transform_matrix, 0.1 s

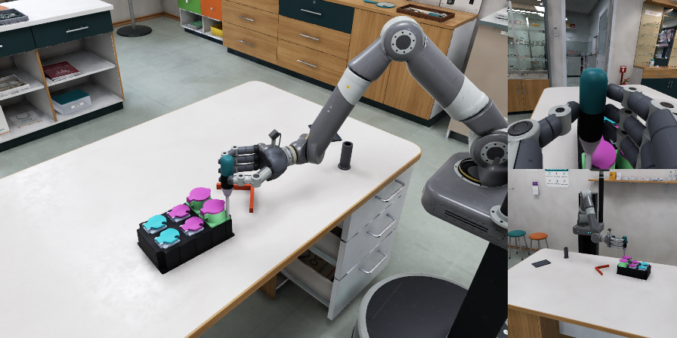R 564 521 226, 30 95 1, 95 -30 0, 29, tips 0 -28 175, 30 25 178, 0 25 178, -30 25 178. Base. Camera -129 1197 915, 55 -61 -57, -74 -67 1
matrix: -0.003 0.953 0.304 0.564 -0.011 -0.304 0.953 0.521 1.000 0.000 0.011 0.226; gripper: 0.029; thumb: 0.000 -0.028 0.175; index: 0.030 0.025 0.178; middle: 0.000 0.025 0.178; ring: -0.030 0.025 0.178
base: 0.000 0.000 0.000

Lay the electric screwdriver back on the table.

matrix: 0.000 0.953 0.304 0.564 0.003 -0.304 0.953 0.521 1.000 0.001 -0.003 0.217; gripper: 0.015; thumb: 0.000 -0.005 0.167; index: 0.030 0.011 0.173; middle: 0.000 0.012 0.174; ring: -0.030 0.011 0.173
